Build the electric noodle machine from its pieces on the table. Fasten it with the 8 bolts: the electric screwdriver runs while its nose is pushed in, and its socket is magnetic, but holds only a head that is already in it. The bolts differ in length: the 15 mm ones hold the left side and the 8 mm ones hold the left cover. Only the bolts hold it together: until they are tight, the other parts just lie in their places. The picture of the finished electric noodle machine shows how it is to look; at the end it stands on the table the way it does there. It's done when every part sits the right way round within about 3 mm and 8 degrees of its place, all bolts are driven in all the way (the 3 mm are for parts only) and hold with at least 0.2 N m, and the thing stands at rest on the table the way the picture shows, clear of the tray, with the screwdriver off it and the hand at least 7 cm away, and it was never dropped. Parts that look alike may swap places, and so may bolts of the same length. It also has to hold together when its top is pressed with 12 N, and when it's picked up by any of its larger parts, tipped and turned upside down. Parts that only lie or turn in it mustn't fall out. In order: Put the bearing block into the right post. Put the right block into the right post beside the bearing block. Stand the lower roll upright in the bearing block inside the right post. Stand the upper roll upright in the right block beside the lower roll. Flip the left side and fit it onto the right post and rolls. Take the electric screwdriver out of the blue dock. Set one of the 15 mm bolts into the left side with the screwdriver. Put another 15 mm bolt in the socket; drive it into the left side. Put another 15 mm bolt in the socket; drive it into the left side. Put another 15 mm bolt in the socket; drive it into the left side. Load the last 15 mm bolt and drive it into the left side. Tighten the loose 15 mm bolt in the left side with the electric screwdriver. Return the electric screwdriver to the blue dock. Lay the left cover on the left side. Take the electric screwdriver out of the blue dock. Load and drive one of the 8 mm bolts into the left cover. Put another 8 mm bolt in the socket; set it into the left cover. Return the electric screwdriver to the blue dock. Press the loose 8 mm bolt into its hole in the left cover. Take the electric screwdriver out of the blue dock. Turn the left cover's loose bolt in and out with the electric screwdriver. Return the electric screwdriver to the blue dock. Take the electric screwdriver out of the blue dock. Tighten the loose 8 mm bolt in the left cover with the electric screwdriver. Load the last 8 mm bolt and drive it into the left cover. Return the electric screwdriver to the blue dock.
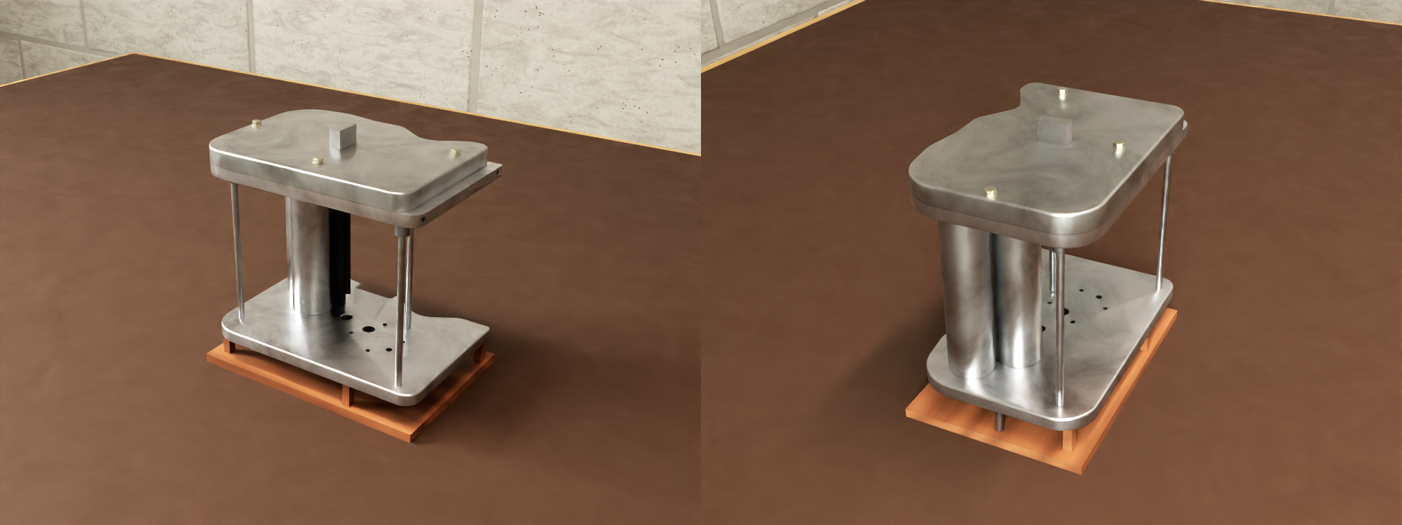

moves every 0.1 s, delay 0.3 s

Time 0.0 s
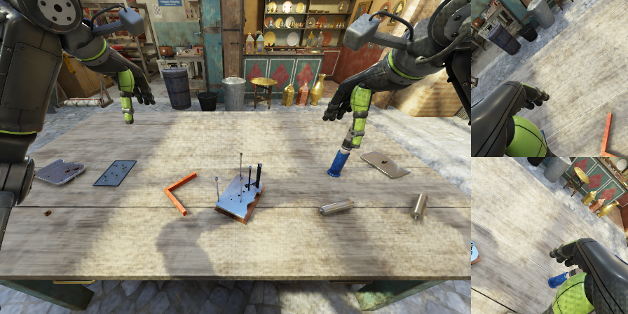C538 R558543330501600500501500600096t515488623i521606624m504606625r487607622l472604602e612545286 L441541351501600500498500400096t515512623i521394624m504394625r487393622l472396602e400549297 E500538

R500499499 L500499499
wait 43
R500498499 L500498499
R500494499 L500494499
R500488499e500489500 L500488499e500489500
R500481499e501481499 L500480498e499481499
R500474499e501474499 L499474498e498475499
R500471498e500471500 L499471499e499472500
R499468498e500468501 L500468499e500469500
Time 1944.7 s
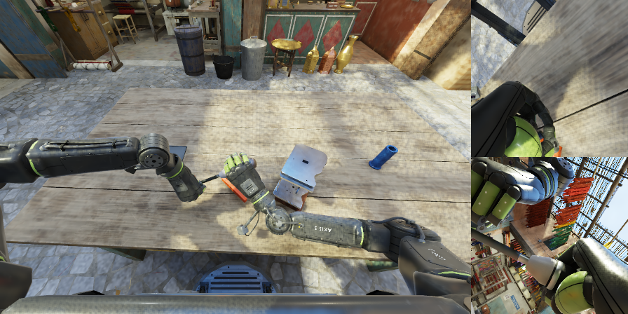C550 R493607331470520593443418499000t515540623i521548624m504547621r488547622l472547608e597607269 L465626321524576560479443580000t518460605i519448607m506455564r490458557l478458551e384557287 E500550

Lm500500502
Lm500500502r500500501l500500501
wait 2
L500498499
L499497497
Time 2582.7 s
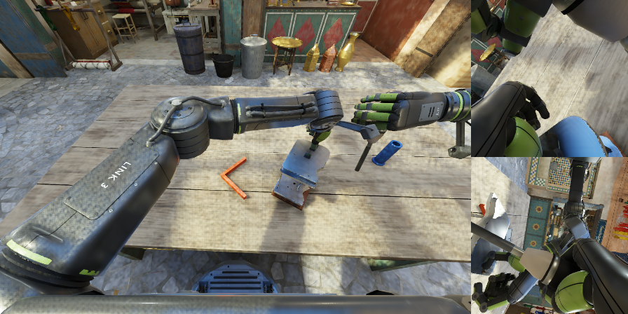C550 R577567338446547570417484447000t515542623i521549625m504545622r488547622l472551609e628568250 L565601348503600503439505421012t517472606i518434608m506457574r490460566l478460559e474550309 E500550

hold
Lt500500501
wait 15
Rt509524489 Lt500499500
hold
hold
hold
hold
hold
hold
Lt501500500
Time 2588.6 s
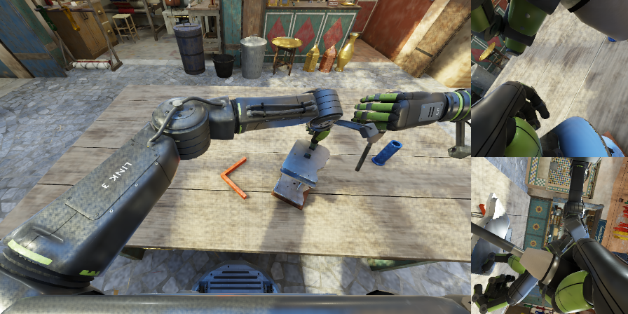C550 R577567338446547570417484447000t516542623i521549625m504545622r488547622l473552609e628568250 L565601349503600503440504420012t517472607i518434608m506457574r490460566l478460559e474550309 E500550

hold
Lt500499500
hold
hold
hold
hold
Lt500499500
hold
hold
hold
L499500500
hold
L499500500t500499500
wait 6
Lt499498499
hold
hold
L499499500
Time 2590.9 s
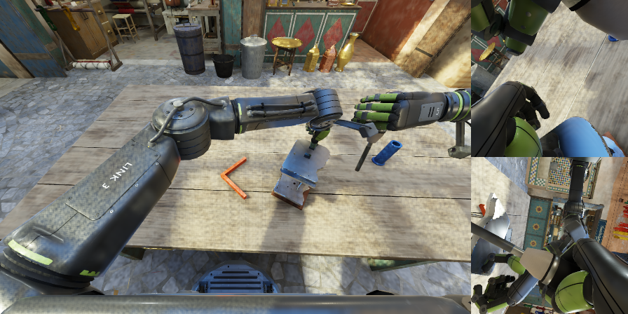C550 R577567338446547570417484447000t516542623i521549625m504545622r488547622l473552609e628568251 L565601349503600503439504421012t518472606i518434608m506457574r490460566l478460559e474550309 E500550

L498499501
hold
Lt499499500
hold
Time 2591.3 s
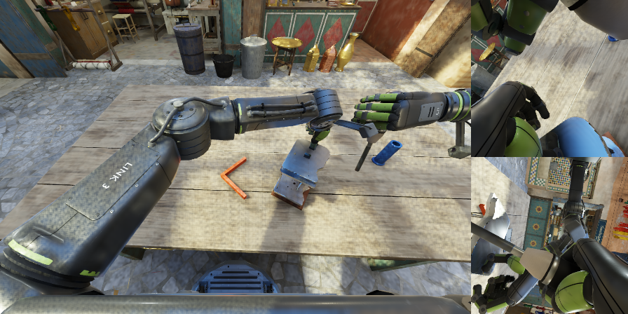C550 R577567338446547570417484447000t516542623i521549625m504545622r488547622l473552609e628568250 L565601349503600503439504421011t517471605i518434608m506457574r490460566l478460559e474550309 E500550

hold
hold
hold
Lt499500501
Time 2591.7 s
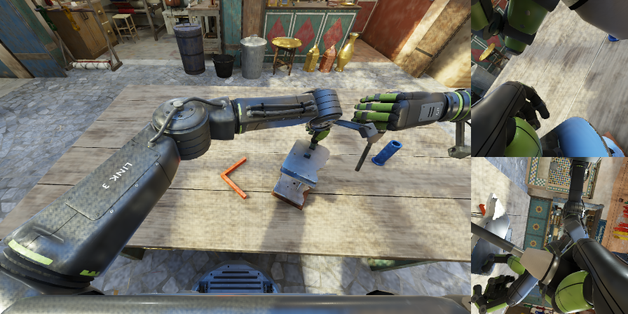C550 R577567338446547570417484447000t516542623i521549625m504545622r488547622l473552609e628568251 L565601349503600503439504421011t518471605i518434608m506457574r490460566l478460559e474551309 E500550

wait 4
L498500501
L499500502
L499500503t498499500
Lt498499500
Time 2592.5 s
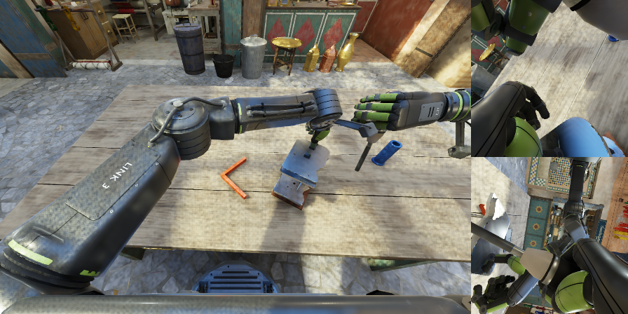C550 R577567338446547570417484447000t516542623i521549625m504545622r488547622l473552609e628568251 L565601349503600503439504421011t518472606i518434608m506457574r490460566l478460559e474550309 E500550

Rl499500500 L498500502
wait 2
Rl501499500
hold
Lt498498500
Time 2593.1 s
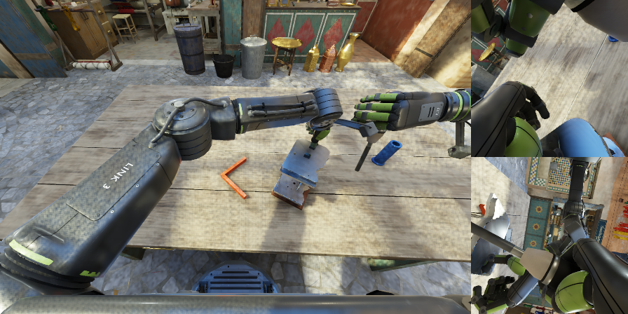C550 R577567338446547570417484447000t516542623i521549625m504545622r488547622l472551609e628568251 L566601350503600503439504421012t518472606i518434608m506457574r490460566l478460559e475551309 E500550

hold
hold
hold
hold
hold
hold
Lt498497499
hold
hold
Rl501499500
hold
Rt508524489 Lt498497499
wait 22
Rl500499500
hold
hold
Rl501499499
Rl501498499
Rl501499500
hold
hold
hold
hold
hold
hold
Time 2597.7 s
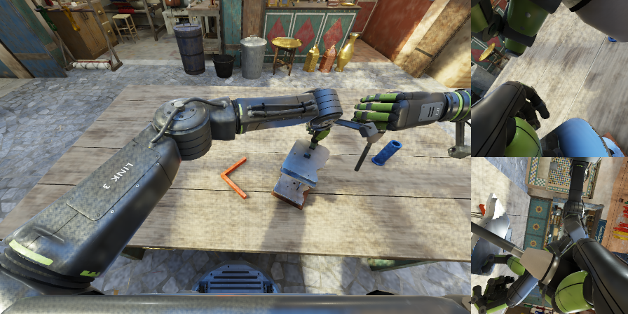C550 R577567338446547570417484447000t516542623i521549625m504545622r488547622l473550609e628568251 L566601350503600503439504421011t517472606i518434608m506457574r490460566l478460559e475551309 E500550

Rl501499499
hold
hold
Lt499497500
Rl500501500
hold
hold
hold
hold
Rl501500500
hold
hold
hold
hold
hold
Lt498496499
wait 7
Rl499500500
hold
hold
Rl501499500
hold
hold
hold
hold
hold
Lt499496500
hold
hold
hold
Lt499497499
hold
hold
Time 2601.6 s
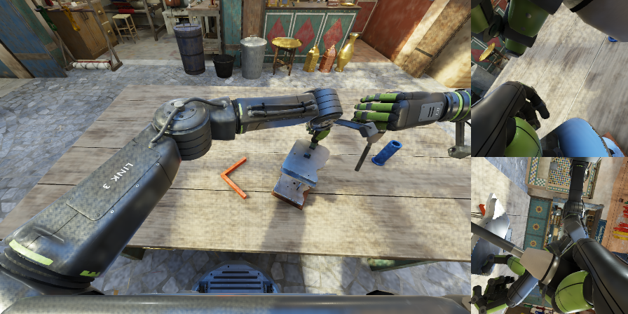C550 R577567338446547570417484447000t515542623i521549625m504545622r488547622l472551609e628568251 L566601350503600503439504421011t518472606i518434608m506457574r490460566l478460559e475551309 E500550

hold
hold
Rl501499500
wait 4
L497499504
hold
L497499504
Lt498497500
Lt497497500
hold
hold
hold
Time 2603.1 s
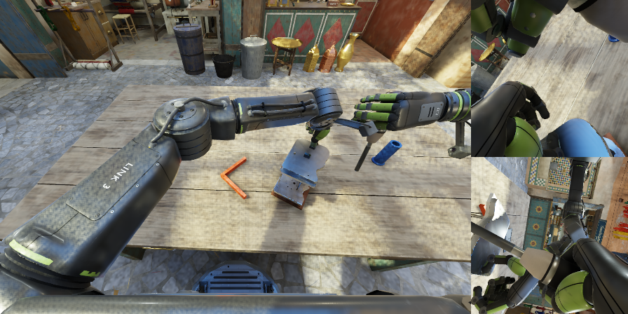C550 R577567338446547570417484447000t515542623i521549625m504545622r488547622l473550609e628568251 L566601350503600503439504421011t518472606i518434608m506457574r490460566l478460559e475551309 E500550

hold
hold
hold
Lt497496499
Lt496496499
L496500504
hold
L496500505
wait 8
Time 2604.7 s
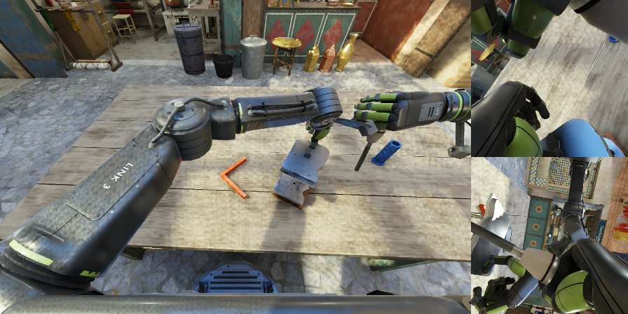C550 R577567338446547570417484447000t515542623i521549625m504545622r488547622l473550609e628568251 L566601350503600503439504421011t518472606i518434608m506457574r490460566l478460559e475551309 E500550

hold
hold
L496500505
L496500506
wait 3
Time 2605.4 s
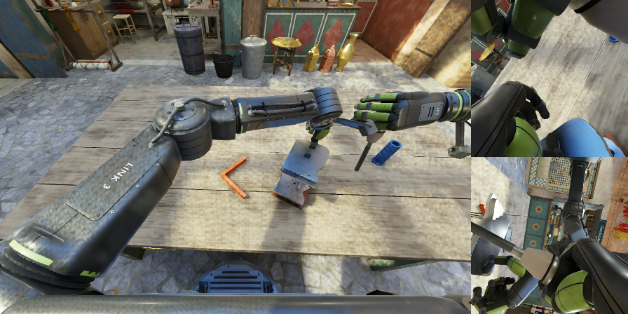C550 R579566340445547570417484446000t515542623i521549625m504545622r488547622l473550609e630567253 L567599352503600503440504420011t518472606i518434608m506457574r490460566l478460559e477549310 E500550

hold
hold
Lt496496499
hold
Rl500499500
